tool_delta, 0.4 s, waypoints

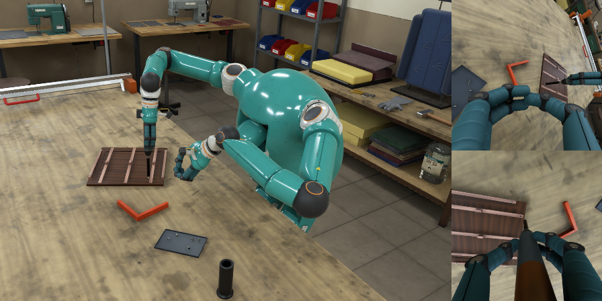R -258 705 1366, -6 99 -10, 28 -8 -96, 19, tips 0 -18 144, 12 17 146, -12 19 146. L -126 673 1131, -66 68 33, -20 -58 79, 0, tips 0 5 129, 12 -4 130, -12 -4 131. Base. Camera 890, 2 47 88, 100 -5 0

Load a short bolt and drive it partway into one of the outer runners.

R499491504503503509485t500528485i500477490m500476489 L538502443556523429504t500506501i500494501m500494500 B500500500
